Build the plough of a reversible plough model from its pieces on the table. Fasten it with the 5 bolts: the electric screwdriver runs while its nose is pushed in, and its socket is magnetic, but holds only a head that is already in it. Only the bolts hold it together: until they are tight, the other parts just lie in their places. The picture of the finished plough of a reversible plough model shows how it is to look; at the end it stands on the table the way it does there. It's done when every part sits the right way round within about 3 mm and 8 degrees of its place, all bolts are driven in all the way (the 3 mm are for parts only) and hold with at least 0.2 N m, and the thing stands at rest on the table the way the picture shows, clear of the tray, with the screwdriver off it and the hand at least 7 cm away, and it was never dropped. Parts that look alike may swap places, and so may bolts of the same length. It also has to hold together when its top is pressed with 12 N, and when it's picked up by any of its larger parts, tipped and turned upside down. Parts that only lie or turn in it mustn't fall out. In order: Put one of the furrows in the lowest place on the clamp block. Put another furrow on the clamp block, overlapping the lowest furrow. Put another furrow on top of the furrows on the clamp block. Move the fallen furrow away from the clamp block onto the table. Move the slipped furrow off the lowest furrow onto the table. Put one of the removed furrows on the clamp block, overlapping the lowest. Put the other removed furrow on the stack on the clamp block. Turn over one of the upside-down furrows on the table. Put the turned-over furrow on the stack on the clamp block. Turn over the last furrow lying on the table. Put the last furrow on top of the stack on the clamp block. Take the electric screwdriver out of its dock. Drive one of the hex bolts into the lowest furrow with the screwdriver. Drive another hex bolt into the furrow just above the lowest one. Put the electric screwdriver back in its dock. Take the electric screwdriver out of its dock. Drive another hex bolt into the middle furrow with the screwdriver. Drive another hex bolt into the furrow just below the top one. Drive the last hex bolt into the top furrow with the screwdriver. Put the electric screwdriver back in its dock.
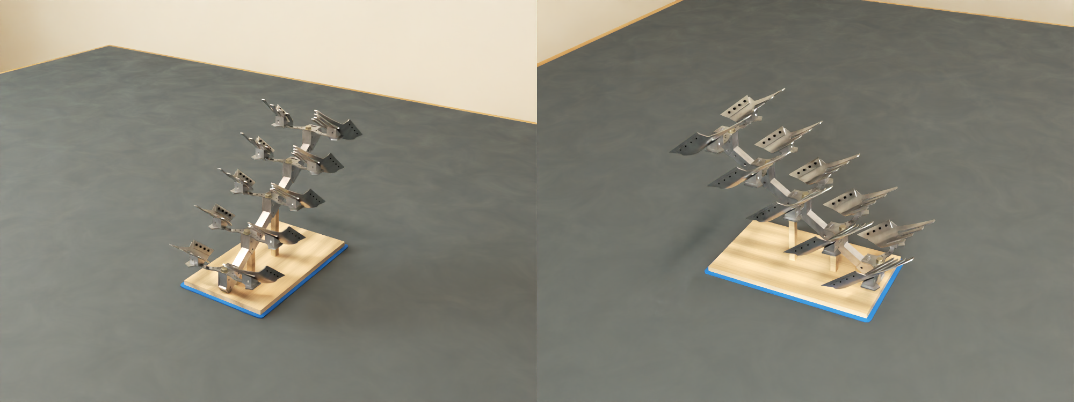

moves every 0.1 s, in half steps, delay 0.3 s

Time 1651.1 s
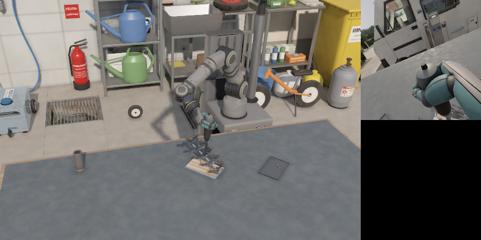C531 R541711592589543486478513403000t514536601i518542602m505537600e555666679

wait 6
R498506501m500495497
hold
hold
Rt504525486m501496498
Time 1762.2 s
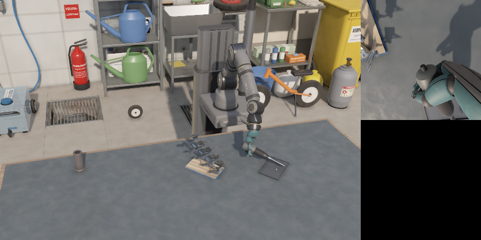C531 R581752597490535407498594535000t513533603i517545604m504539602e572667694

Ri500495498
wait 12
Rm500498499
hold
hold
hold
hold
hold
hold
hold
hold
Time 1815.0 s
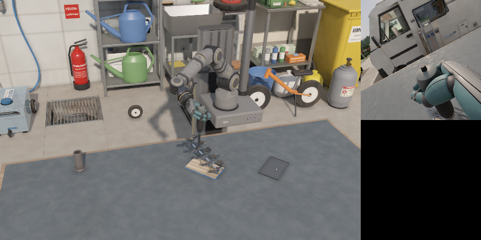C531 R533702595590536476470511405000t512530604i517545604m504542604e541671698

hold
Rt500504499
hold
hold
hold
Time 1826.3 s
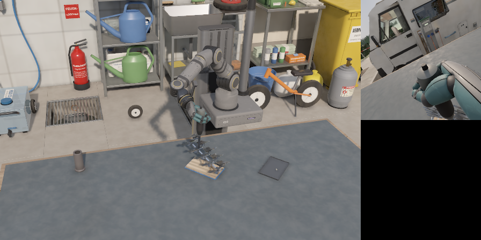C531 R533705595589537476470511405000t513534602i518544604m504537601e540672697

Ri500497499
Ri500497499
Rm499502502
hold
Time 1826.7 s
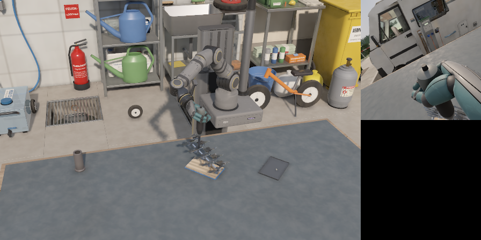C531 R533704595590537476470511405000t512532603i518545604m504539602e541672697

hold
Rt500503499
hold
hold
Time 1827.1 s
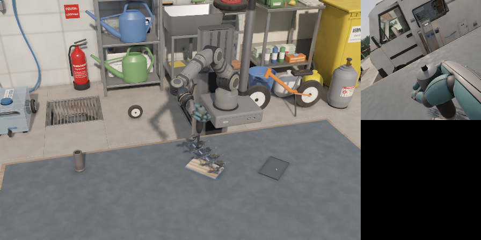C531 R533703595590536476470511405000t512532603i518545604m503540603e541671697

hold
hold
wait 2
Rt501502500
hold
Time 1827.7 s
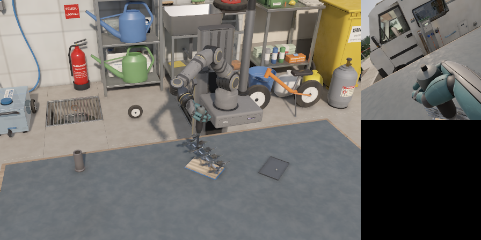C531 R533703595590536476470511405000t512532603i518545604m503541604e541671697

hold
Rt501503499
hold
hold
Rt501503500
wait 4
Rt502504499
hold
hold
hold
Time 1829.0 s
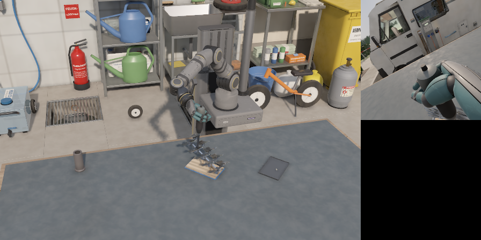C531 R533703595590536476470511405000t512531604i518545604m503541604e541671697

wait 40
R502492499
R502484499
R505474496
R505466496
R507462496
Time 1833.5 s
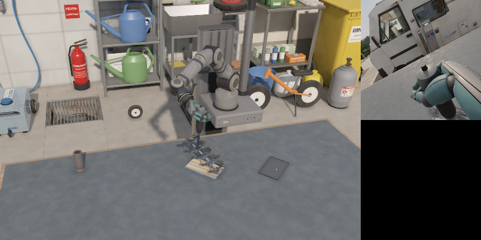C531 R533703595590536476470511405000t513532603i518545604m503541604e541671697

R507462496
R507466496
R505474496
R504482499
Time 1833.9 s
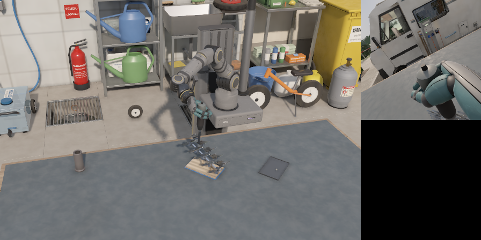C531 R534698595590536476470511405000t513532603i518545604m503541604e541671698

hold
hold
hold
hold
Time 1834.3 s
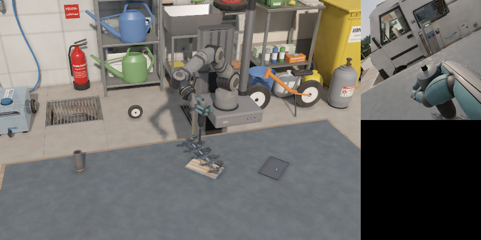C531 R534694594590536476470511405000t513532603i518545604m503541604e542671698

hold
hold
hold
hold
hold
hold
hold
hold
R500498500
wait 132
R500496500
R500490500
R500482500
R500464500
R499444498
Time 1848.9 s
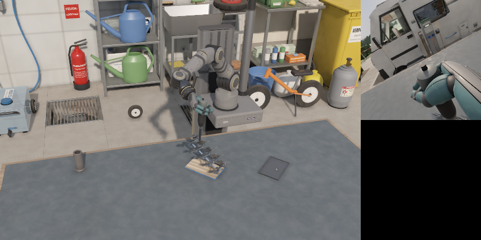C531 R534694594590536476470511405000t513532603i518545604m503541604e542671698

R498420499
R500404500
R507400504500498500500
R521408509500494500500
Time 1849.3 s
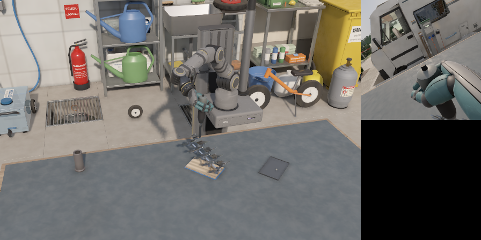C531 R534688594590537476470511405000t513532603i518545604m503541604e542670698

R542436515500486500500
R562468522500480500500
R581502529500474500500
R596526533499468498500
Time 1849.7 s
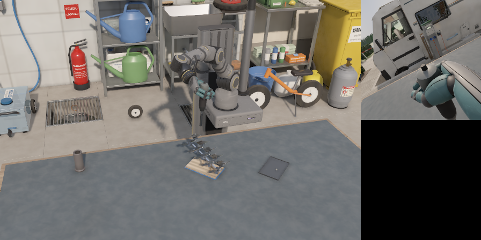C531 R536673595590537477471511405000t513532603i518545604m503541604e542671696

R605542535499466498500
R610550536500464500500
R612550537500464500500
R611550540500462500500
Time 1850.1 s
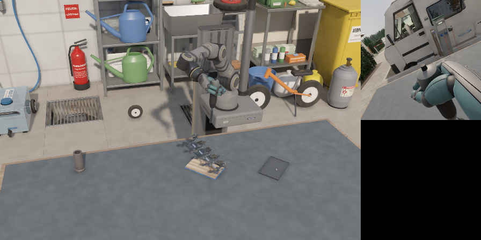C531 R549673600593536490485511402000t513532603i518545604m503541604e546668698

R611550540500462500500
R612550537500462500500
R612548537500464500500
R612548535500464500500
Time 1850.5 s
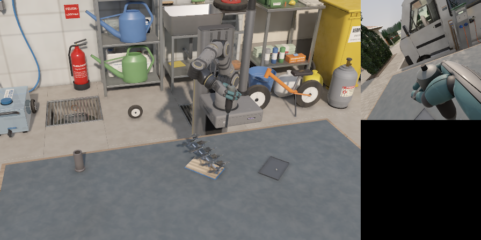C531 R566681606593535508505511401000t513532603i518545604m503541604e550665702

R612548535500464500500
R612548535500464500500
R612548535500464500500
R610548538500464500500
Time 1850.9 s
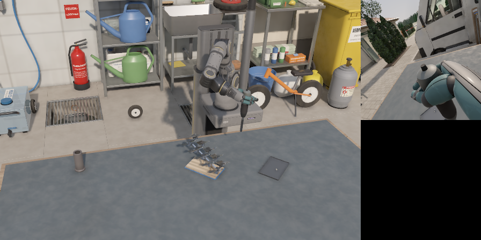C531 R584689613590534526524511404000t513532603i518545604m503541604e554664702

R611548540500464500500
R611548540500464500500
R611550540500464500500
R608550538500464500500
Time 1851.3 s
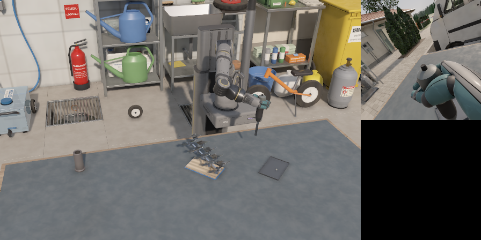C531 R602697619583534544543511410000t513532603i518545604m503541604e556664700

R601544534498468501500
R590538531498472501500
R569528524498480501500
R548518518500486500500
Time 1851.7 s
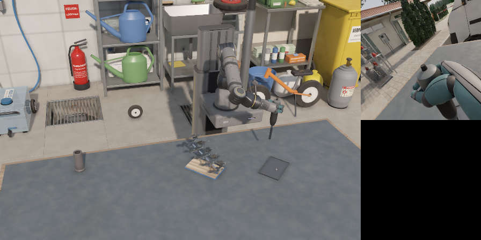C531 R619706626573533560560511421000t513532603i518545604m503541604e559667695

R525510510500492500500
hold
R502500501
R500498500498500501500
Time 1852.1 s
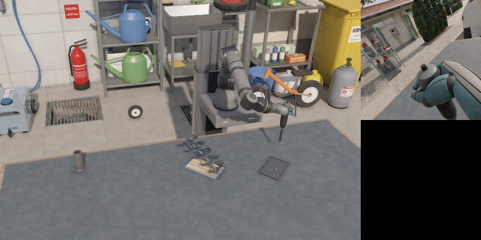C531 R630710631566533567569510428000t513532603i518545604m503541604e562669691

hold
hold
hold
B501499500
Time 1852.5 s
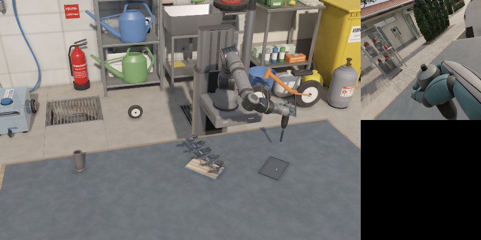C531 R630711631565533568569510429000t513532603i518545604m503541604e562670690

B508495500
B520487500
B533478500
B541471500
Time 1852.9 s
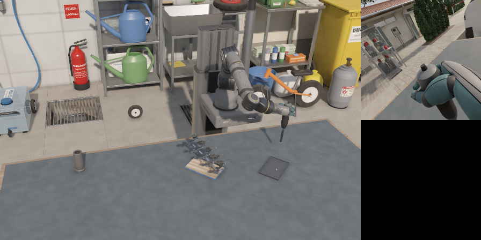C531 R630711631565533568569510429000t513532603i518545604m503541604e562670690

B543470500
B539473500
B529480499
B515490499
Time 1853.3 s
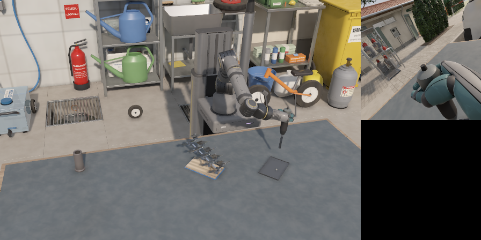C531 R625711615565533568569510429000t513532603i518545604m503541604e558670677

hold
hold
hold
Rt501503499
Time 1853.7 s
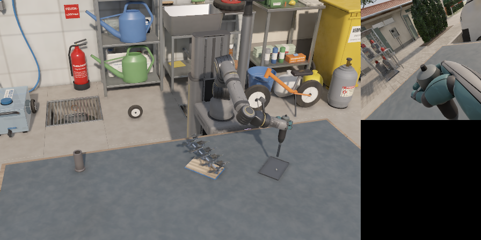C531 R621711603565533568569510428000t513532603i518545604m503541604e553670662

hold
hold
hold
Rt500502500
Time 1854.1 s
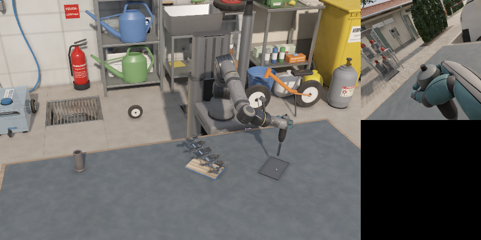C531 R621711603565533568569510428000t513532603i518545604m503541604e553670663

hold
hold
hold
hold
Rt501503499
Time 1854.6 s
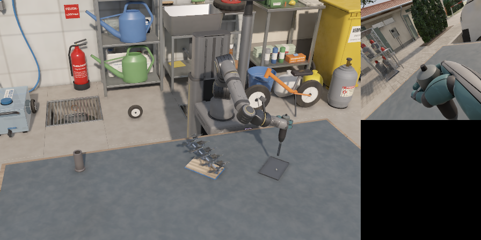C531 R621711603565533568569510428000t513531603i518545604m503541604e553670663

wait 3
R500502500
R500512500
R500526500
R501548498
R503562497
R503560497
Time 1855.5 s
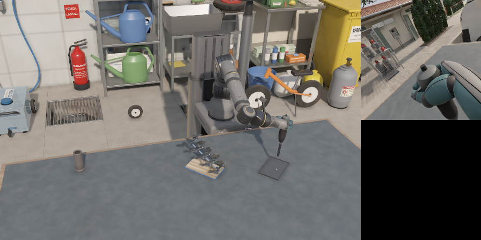C531 R621712603565533568569510428000t513532603i518545604m503541604e553670662

R501546498
R500526500
hold
hold
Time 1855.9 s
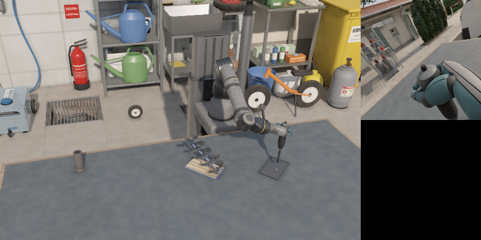C531 R622721603565533568569510428000t513532603i518545604m503541604e553673659

hold
hold
R500498500
hold
hold
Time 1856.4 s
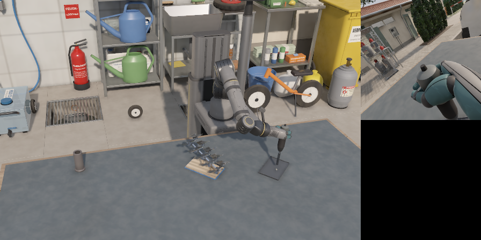C531 R622723603565533568569510428000t513532603i518545604m503541604e553674658

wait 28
Ri499496499
hold
hold
hold
hold
hold
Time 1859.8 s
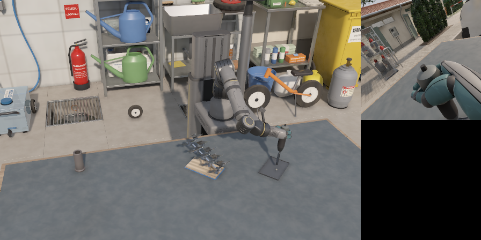C531 R622723603565533568569510428000t513532603i517544604m503541604e553674658

hold
hold
hold
hold
hold
hold
Rt500503500
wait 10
Ri500497499
hold
hold
hold
hold
hold
hold
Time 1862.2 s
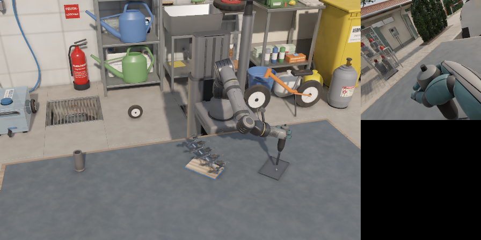C531 R622723603565533568569510428000t513532603i517545604m503541604e553674658

hold
hold
hold
hold
hold
hold
hold
Rt501504499
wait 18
R499498498
R501500496
R503504489
R507506481
R510510476
R511512478
R508514483
R504512491
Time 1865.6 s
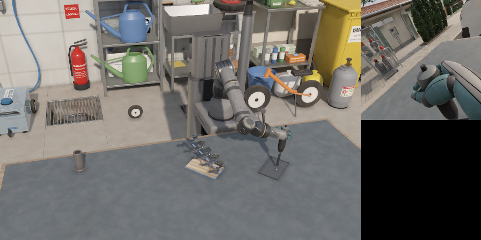C531 R623724602565533568569510429000t513532603i517545604m503541604e553675657

R501510496
hold
hold
hold
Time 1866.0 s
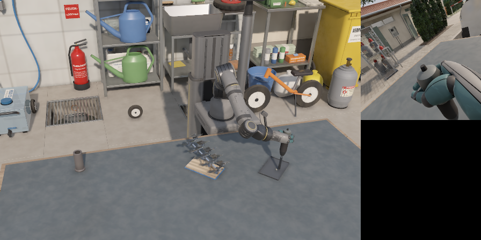C531 R624726599565533568569510429000t513532603i517545604m503541604e554678654

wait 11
R496498499
Rt500503499
R491498498
R491496498
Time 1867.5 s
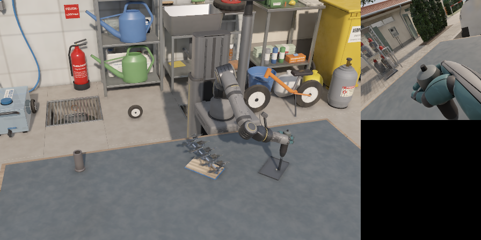C531 R624727599565533568569510428000t513532603i517545604m503541604e554678654

R489496499
R489496497
R489498497
R489498497
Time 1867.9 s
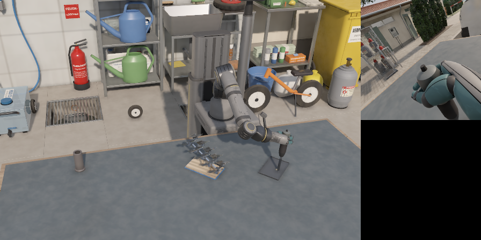C531 R623727598565533568569510428000t512532603i517545604m503541604e553678654

R489498499
R487498499
R488498501
R488500501
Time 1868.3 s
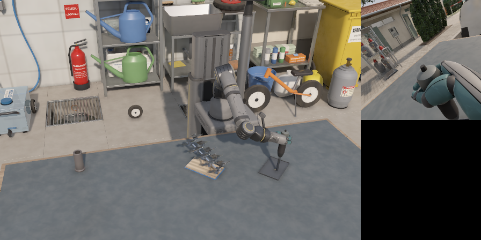C531 R622727598565533568569510428000t512532603i517545604m503541604e553678654

R488498503
R489498505t501502500
R490498507
R492498508
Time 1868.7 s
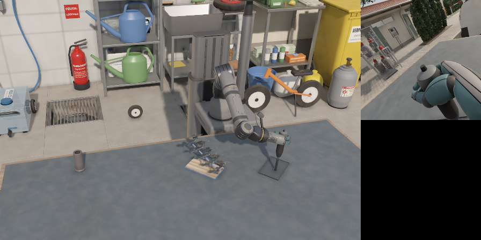C531 R620727598565533568569510428000t512532603i517545604m503541604e552678654

R492498508t501503499
R494498508t501504499
R494498510
R494498510
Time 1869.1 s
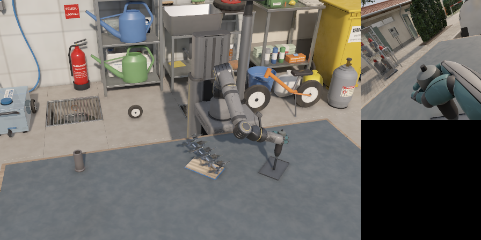C531 R619727599566533568569510428000t512531603i517545604m503541604e552677655

R496498509
R496496509t501503500
R498496509
hold
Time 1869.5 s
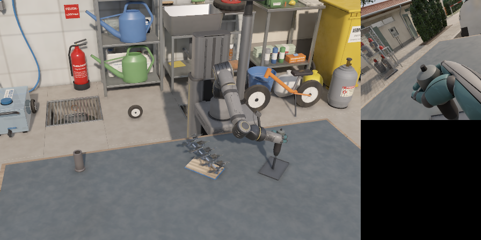C531 R618727601566533568569510428000t512532603i517545604m503541604e551676656

R499498504500498500500
R500498500t501504499
R499492498
R500484500
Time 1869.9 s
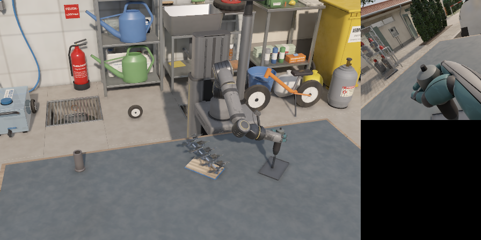C531 R618727602565533568569510428000t512531604i517545604m503541604e551675657

R501478510502500499500t501503499
R504476522503502497500
R506480528505502495500
R507484525
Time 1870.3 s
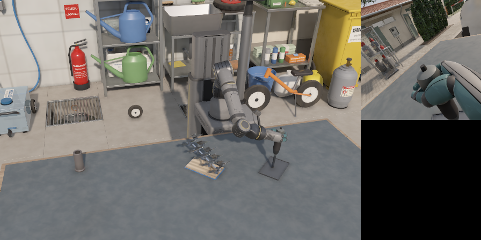C531 R618726602565533568570510429000t512532603i517545604m503541604e551676657

R505490517
hold
hold
hold
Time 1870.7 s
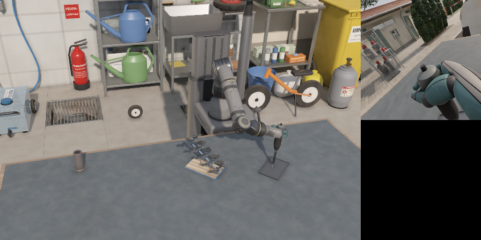C531 R619723606566530569569510429000t513532603i517545604m503541604e551673660

hold
R498498501500500500500
hold
hold
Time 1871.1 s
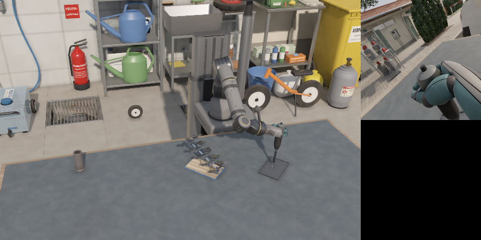C531 R619723607566530569569510429000t513532603i517545604m503541604e551672660

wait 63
Rt500504499i500496498
R498490501i500495498
R498478501t501505499
R498458501
R501442502497498503500
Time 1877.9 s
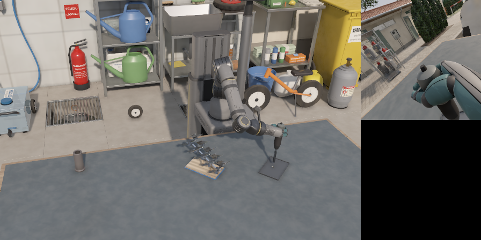C531 R619723607567529569569510429000t513532603i517544604m503541604e551672660

R502436506491496507500
R500440508486494510500
R497458513480490516500
R493476519474486520500
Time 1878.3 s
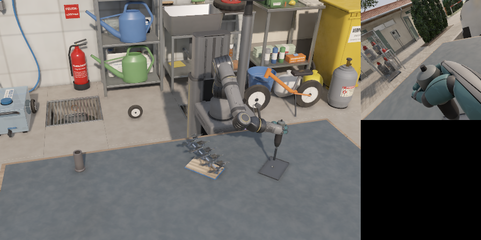C531 R619718607566530569569510429000t512532603i518543603m503541604e551670662

R489494520469482523500
R487508520466480526500
R485516521464480527500
R483522521464478527500
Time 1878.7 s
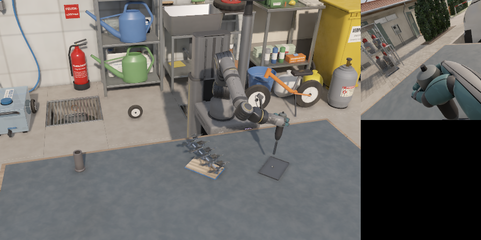C531 R618711609561540568572508431000t512532603i518543603m503541604e553667667

R479524520464476527500
R474526518464476527500
R471528516464474527500
R471532514466474526500
